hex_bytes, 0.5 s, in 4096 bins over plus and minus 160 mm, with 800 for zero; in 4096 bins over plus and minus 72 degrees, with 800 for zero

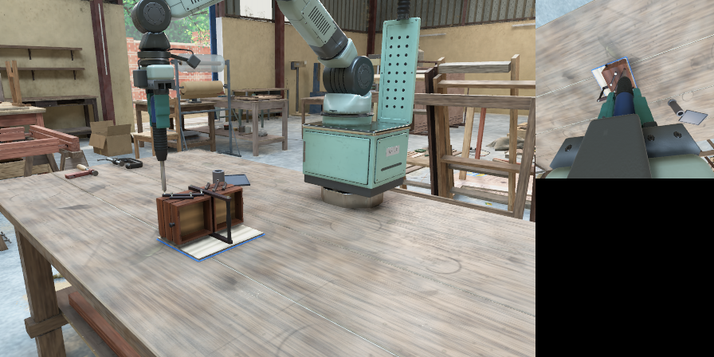R -247 102 892, 0 100 0, -59 0 81, 31. Camera 389, 0 26 97, 100 1 0

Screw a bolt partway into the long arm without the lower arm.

8167EB81080C801804FEE
